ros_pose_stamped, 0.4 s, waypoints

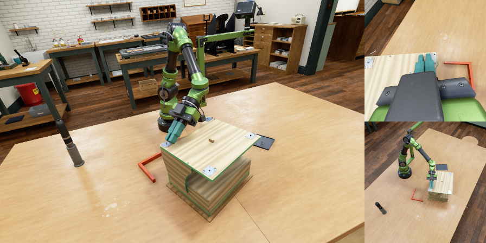R 438 -121 980, 39 -71 -59, -87 -49 0, 6. Camera 957 -238 1350, -83 26 -50, 35 93 -9
pose: {position: {x: 0.4385, y: -0.1205, z: 0.9800}, orientation: {x: 0.768, y: -0.450, z: 0.392, w: 0.231}}
gripper: {position: 0.0058}

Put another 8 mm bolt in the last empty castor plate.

pose: {position: {x: 0.4388, y: -0.1207, z: 0.9799}, orientation: {x: 0.768, y: -0.450, z: 0.393, w: 0.230}}
gripper: {position: 0.0208}
